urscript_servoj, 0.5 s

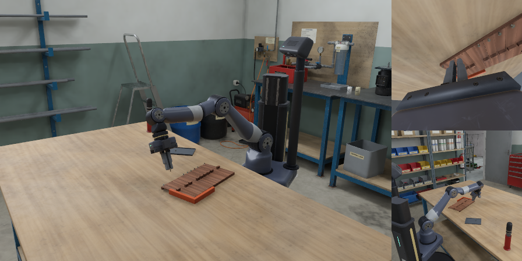R joints 29 56 30 26 95 92, 649 -208 65, 18 41 -90, -88 47 3, 6. Torso joints 247. Base. Camera 1806 550 660, -84 -46 -30, -48 88 0
servoj([0.4984, 0.9762, 0.5229, 0.4606, 1.6643, 1.6047])
rq_move(241)
set_torso([0.247])
set_base([0.000, 0.000, 0.0000])

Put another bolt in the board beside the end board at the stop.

servoj([0.5009, 1.0058, 0.5613, 0.5041, 1.5949, 1.5488])
rq_move(243)
